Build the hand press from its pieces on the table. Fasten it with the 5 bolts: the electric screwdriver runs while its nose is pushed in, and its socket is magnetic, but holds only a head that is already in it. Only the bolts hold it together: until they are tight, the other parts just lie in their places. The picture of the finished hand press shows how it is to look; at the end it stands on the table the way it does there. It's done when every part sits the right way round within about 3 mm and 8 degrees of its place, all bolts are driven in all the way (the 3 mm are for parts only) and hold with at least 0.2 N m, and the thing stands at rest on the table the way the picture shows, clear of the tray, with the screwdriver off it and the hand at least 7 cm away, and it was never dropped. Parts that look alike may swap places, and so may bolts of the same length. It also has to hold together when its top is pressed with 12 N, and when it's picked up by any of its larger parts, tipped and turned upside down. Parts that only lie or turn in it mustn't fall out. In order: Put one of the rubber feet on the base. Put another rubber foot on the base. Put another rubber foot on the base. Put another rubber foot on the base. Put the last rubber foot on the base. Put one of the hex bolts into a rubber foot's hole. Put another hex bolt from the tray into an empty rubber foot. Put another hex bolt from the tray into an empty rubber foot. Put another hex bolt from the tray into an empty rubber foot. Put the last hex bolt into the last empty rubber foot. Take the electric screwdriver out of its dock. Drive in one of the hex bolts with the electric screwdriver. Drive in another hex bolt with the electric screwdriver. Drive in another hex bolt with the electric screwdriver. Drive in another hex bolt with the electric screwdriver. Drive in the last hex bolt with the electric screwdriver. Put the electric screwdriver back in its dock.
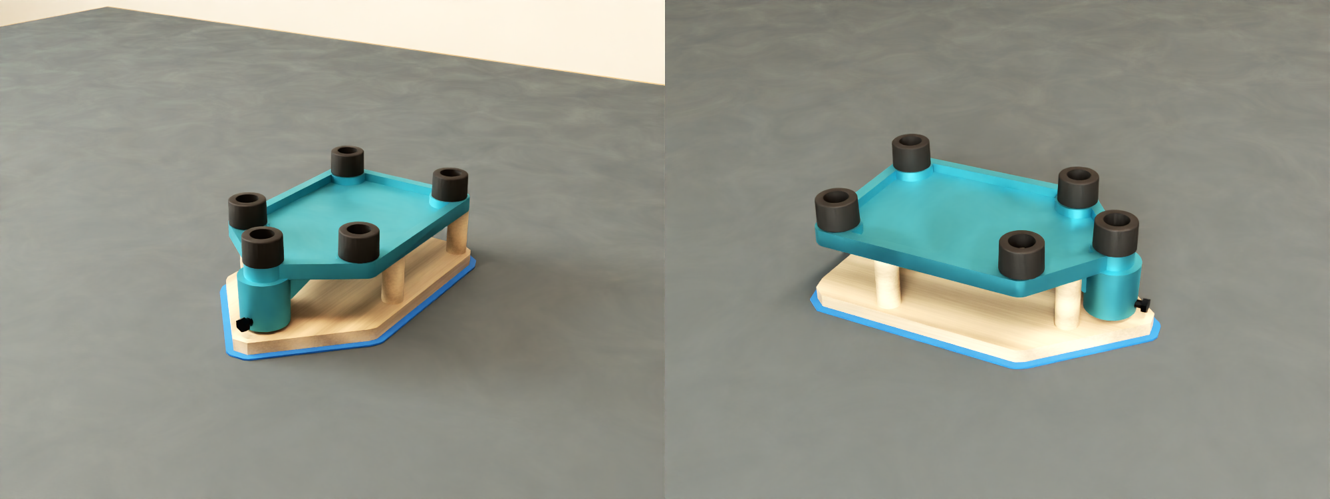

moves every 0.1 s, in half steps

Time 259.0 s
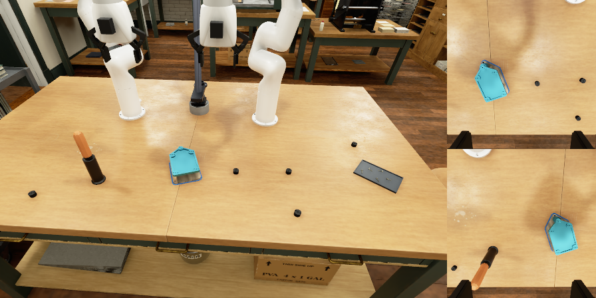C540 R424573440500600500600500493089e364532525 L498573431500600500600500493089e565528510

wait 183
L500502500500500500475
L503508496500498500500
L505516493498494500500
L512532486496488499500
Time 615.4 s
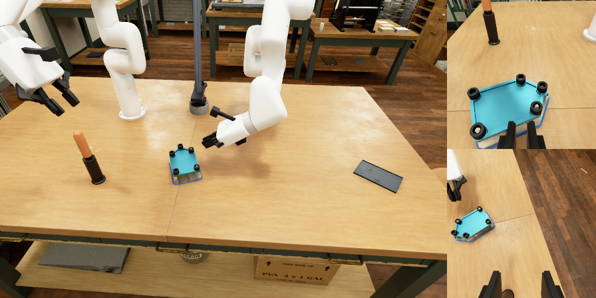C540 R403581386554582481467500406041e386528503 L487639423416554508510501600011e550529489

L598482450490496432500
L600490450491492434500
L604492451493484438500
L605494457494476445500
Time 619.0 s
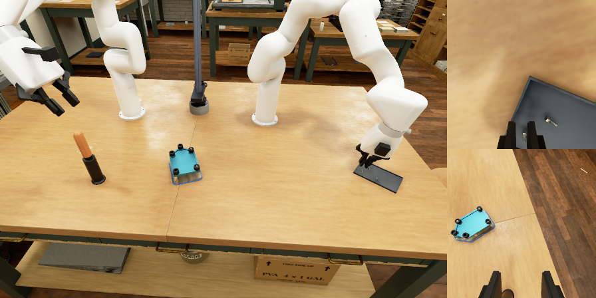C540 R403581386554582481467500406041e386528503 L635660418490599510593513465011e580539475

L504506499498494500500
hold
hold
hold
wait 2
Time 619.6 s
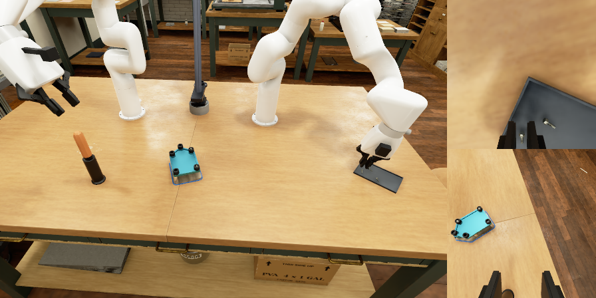C540 R403581386554582481467500406041e386528503 L635660418491599509593512466011e580539475

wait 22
L500502500
L500504500
L500508500
L500510500
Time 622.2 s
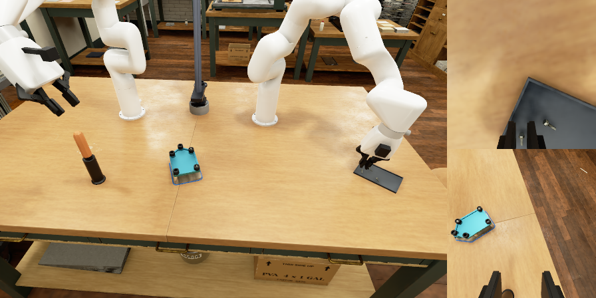C540 R403581386554582481467500406041e386528503 L635661418491599509593512466011e580539475

L498512500
L498510500
L498508500
hold
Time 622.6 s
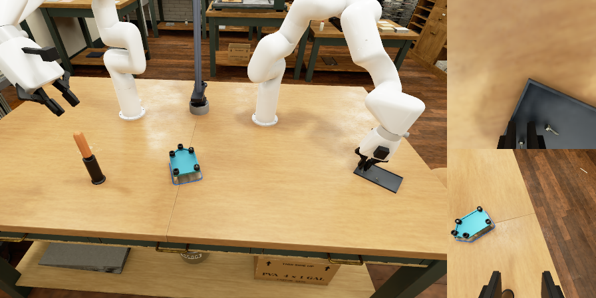C540 R403581386554582481467500406041e386528503 L635663418491599509593512466011e581540474

L500504502
L500504502
L500504502
L500504500
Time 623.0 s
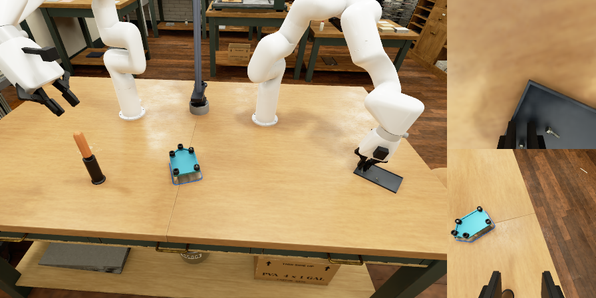C540 R403581386554582481467500406041e386528503 L635664418491599509593512466011e581540474

hold
L500504500
L500506500
L500500500
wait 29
L500502500500500500494
L500502500500500500494
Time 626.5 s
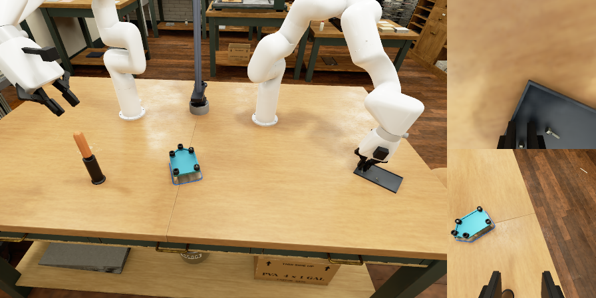C540 R403581386554582481467500406041e386528503 L635664418491599509593512466011e581540474

L500502500500500500494
L500502500500500500491
hold
hold
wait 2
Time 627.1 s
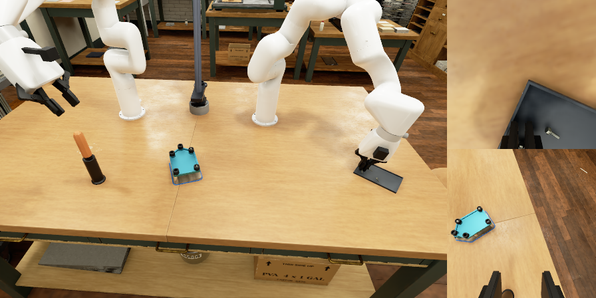C540 R403581386554582481467500406041e386528503 L635664418490599509593512466006e581540474

hold
hold
hold
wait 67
L498498500500502500500
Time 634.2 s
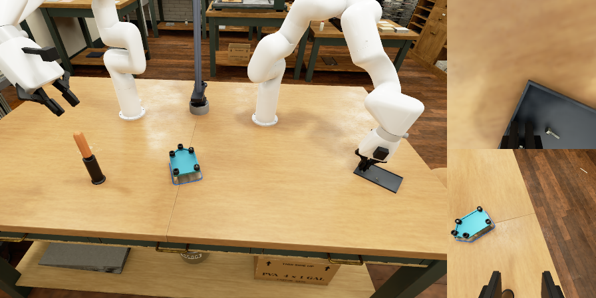C540 R403581386554582481467500406041e386528503 L635664418490599509593512466006e581540474

L496492499500506500500
L488482498500514498500
L477468493500528498500
L461462490500546498500
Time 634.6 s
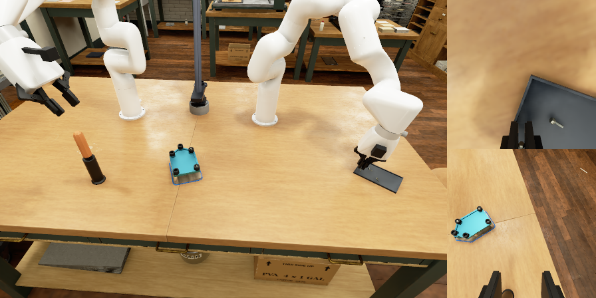C540 R403581386554582481467500406041e386528503 L633661418492599509591511460006e579538475

L447458488500562498500
L439460489498574498500
L429462486498582500500
L425470485498586500500
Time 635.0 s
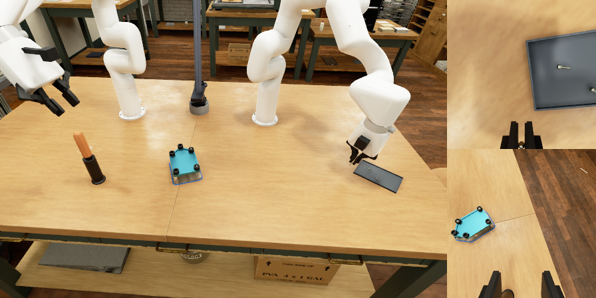C540 R403581386554582481467500406041e386528503 L622653415498599511563510423006e571533481

L423474487498586500500
L425476487498586500500
L421476484496586499500
L421480486498586500500
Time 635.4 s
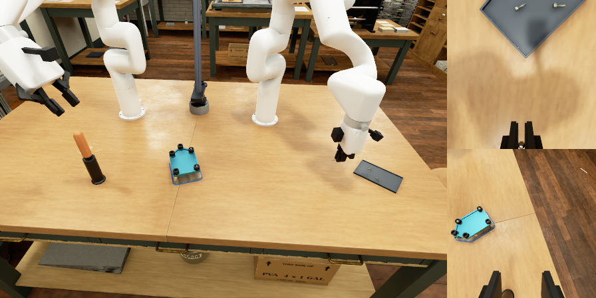C540 R403581386554582481467500406041e386528503 L604647412506600508498508400006e562530488

L423480485496586501500
L419482486498588502500
L421484486496586501500
L419482486495584503500
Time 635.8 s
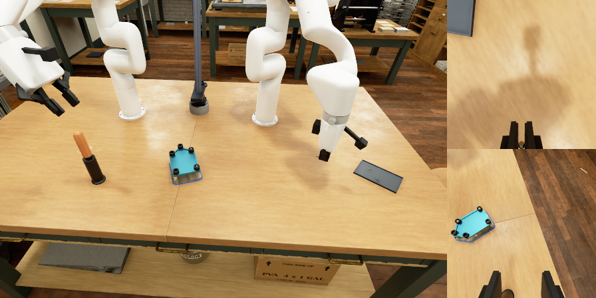C540 R403581386554582481467500406041e386528503 L587643409508600501440506420006e556528494

L417484488495586503500
L417486488496586501500
L419486490494586501500
L418486492493584503500
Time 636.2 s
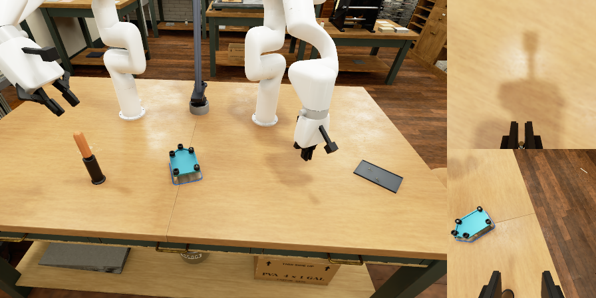C540 R403581386554582481467500406041e386528503 L570640406505600493405503470006e551527500

L412488493492588503500
L416490496489584504500
L414488495487586506500
L415488498487584508500
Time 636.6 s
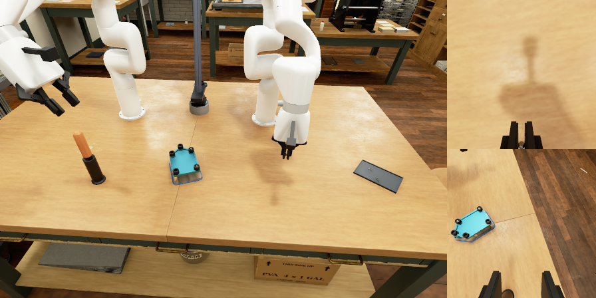C540 R403581386554582481467500406041e386528503 L552637405496599485405501531006e549527506

L411488499484586510500
L413490503486584514500
L410490507485584518500
L408488509486582524500
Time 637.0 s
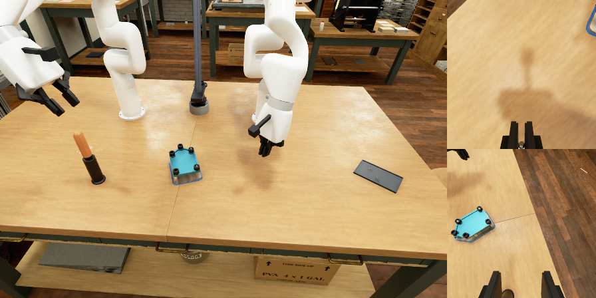C540 R403581386554582481467500406041e386528503 L533635406477596483440500580006e551527508

L403490514488580529500
L400490520491578533500
L397494527494574538500
L396494531498564542500
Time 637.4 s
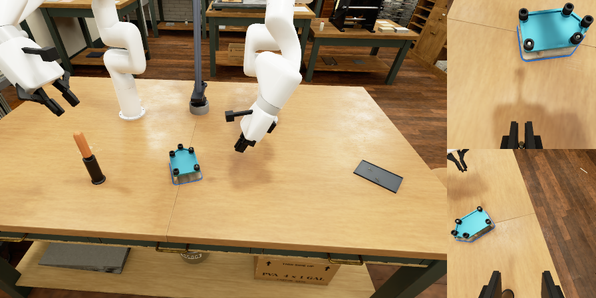C540 R403581386554582481467500406041e386528503 L513633410451587496492500600006e552527503

L395496537501554547500
L399496542505538549500
L402500548509524552500
L403506553513514552500
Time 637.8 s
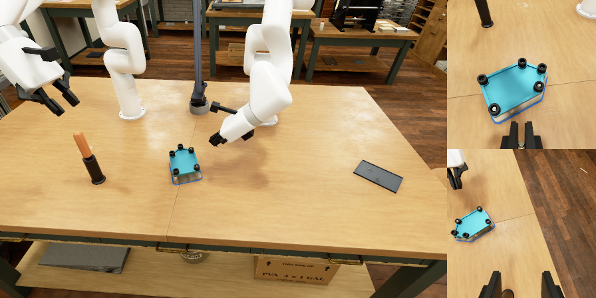C540 R403581386554582481467500406041e386528503 L491633419427566516522501598006e550528493

L407512553514506555500
L412516552515500553500
L418524551513498548500e487526423
L429530546512498544500
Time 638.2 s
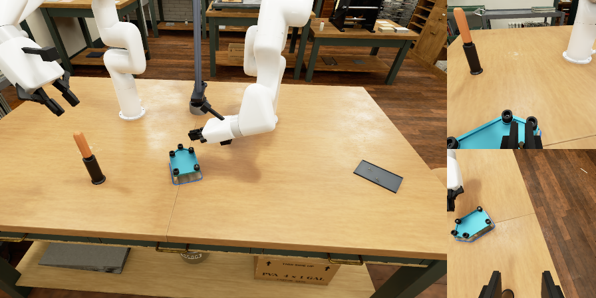C540 R403581386554582481467500406041e386528503 L475635428411539523525501597006e547532480

L444534536511498536500
L460532524506498525500
L474528514504500517500
L483524508503500508500
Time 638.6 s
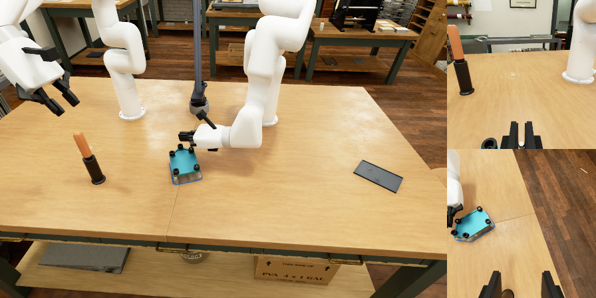C540 R403581386554582481467500406041e386528503 L463643435404515524524501597006e544539465

L491516505503500505500
L496508501
hold
hold
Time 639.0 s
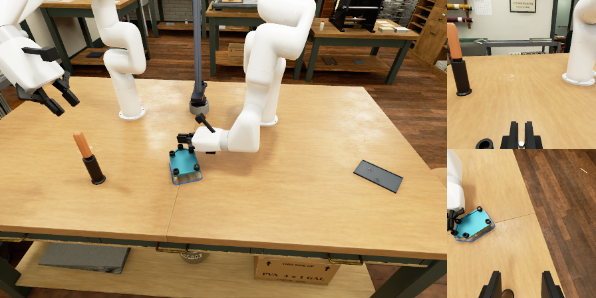C540 R403581386554582481467500406041e386528503 L462645436404513524524500597006e544541462

hold
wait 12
L500504500
L498508500
L498512502
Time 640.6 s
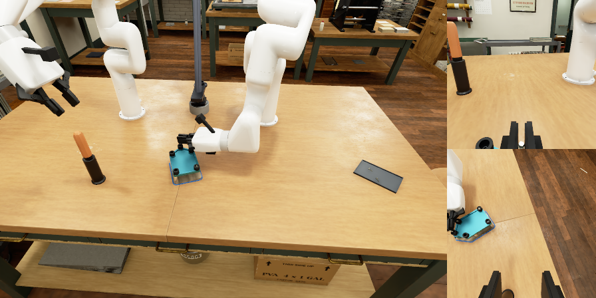C540 R403581386554582481467500406041e386528503 L462646436404513524524500597006e543542462

L500514502
L500514500
L500510498
hold
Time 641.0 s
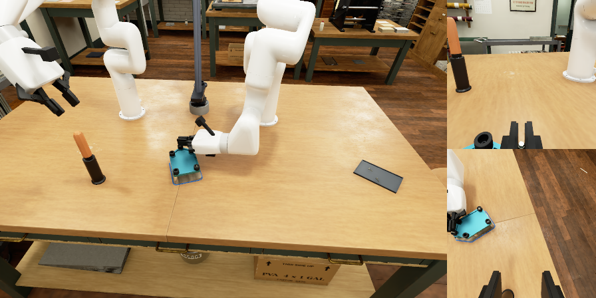C540 R403581386554582481467500406041e386528503 L462648436404513524524500597006e543543460

hold
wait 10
L500502500
L500504500
L500506500
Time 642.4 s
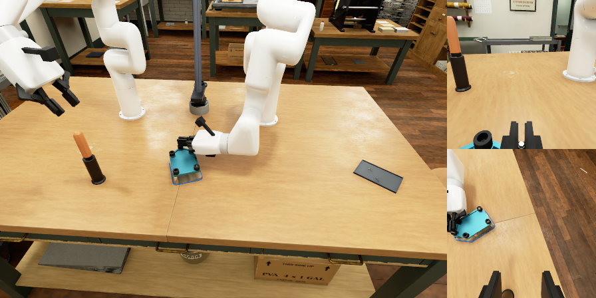C540 R403581386554582481467500406041e386528503 L462649436404513524524500597006e543543459

L500506500
L502506500
hold
hold
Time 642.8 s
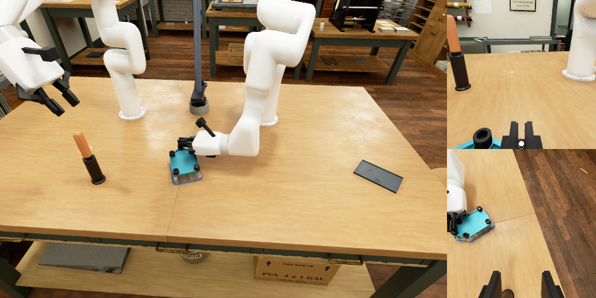C540 R403581386554582481467500406041e386528503 L462650436404513524524500597006e543544458

hold
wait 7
L500500500500500500514
L500500500500500500505
hold
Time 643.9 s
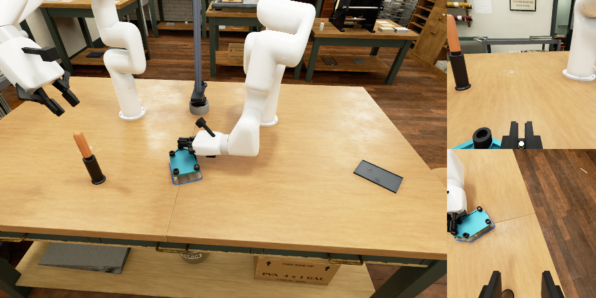C540 R403581386554582481467500406041e386528503 L462650436404513524524500597007e543544459

hold
hold
hold
hold
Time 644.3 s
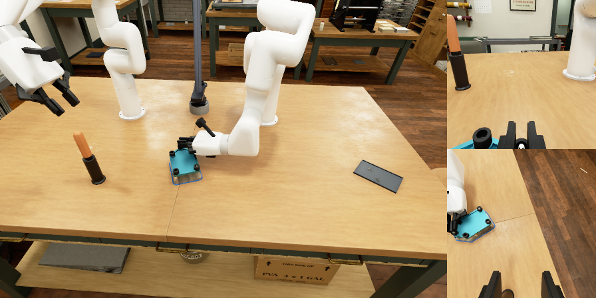C540 R403581386554582481467500406041e386528503 L462650436404513524524500597011e543544459

hold
hold
hold
hold
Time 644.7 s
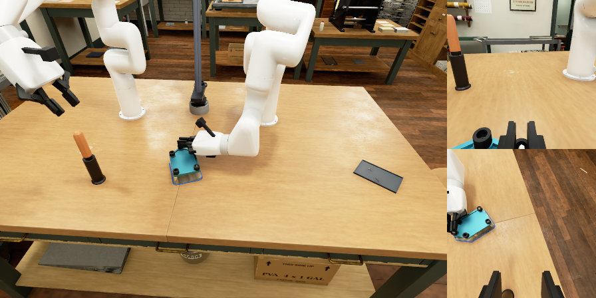C540 R403581386554582481467500406041e386528503 L462650436404513524524500597011e543544459

hold
hold
hold
hold
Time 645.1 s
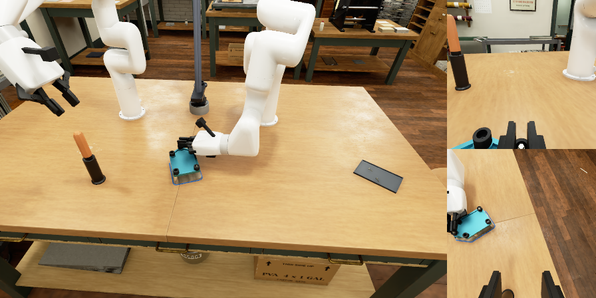C540 R403581386554582481467500406041e386528503 L462650436404513524524500597011e543544459

hold
hold
hold
hold
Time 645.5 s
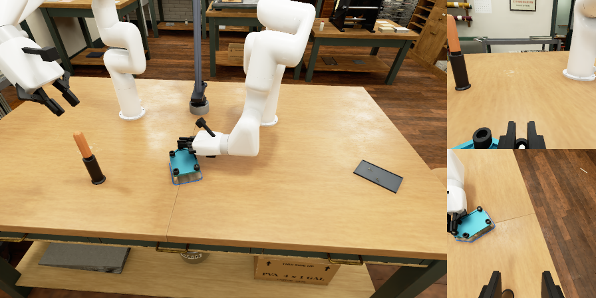C540 R403581386554582481467500406041e386528503 L462650436404513524524500597011e543544459

hold
hold
hold
hold
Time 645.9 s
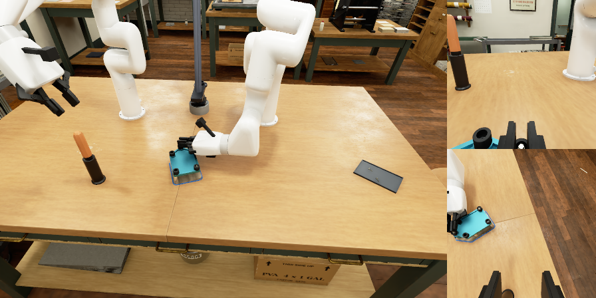C540 R403581386554582481467500406041e386528503 L462650436404513524524500597011e543544459

hold
hold
hold
hold
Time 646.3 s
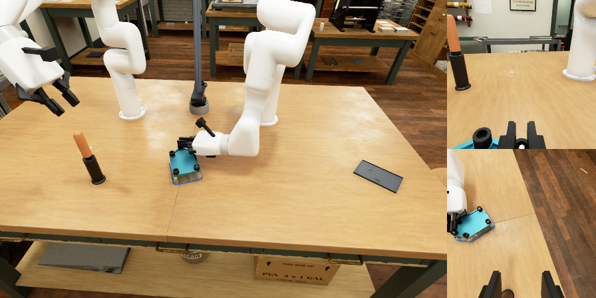C540 R403581386554582481467500406041e386528503 L462650436404513524524500597011e543544459

hold
hold
hold
hold
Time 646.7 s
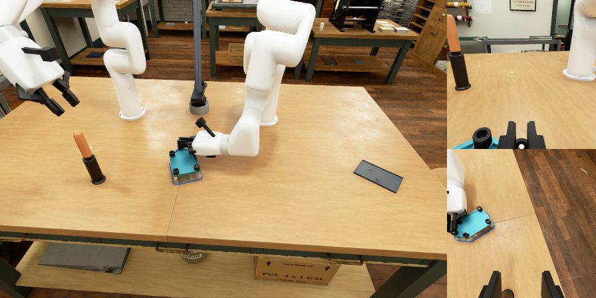C540 R403581386554582481467500406041e386528503 L462650436404513524524500597011e543544459

hold
hold
hold
hold
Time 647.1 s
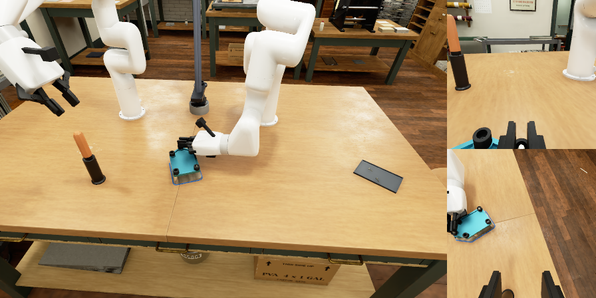C540 R403581386554582481467500406041e386528503 L462650436404513524524500597011e543544459

hold
hold
hold
hold
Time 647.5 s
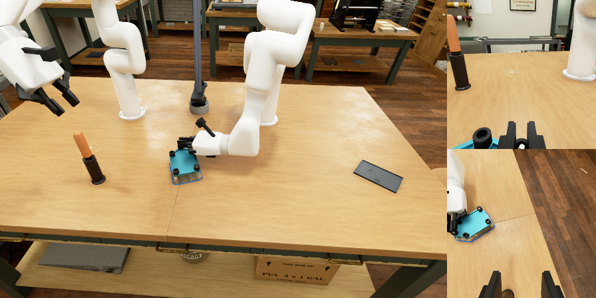C540 R403581386554582481467500406041e386528503 L462650436404513524524500597011e543544459

hold
hold
hold
hold
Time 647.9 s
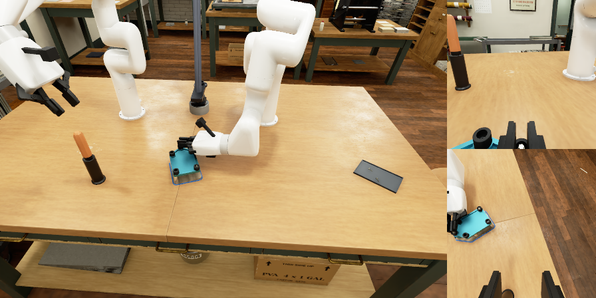C540 R403581386554582481467500406041e386528503 L462650436404513524524500597011e543544459

hold
hold
hold
hold
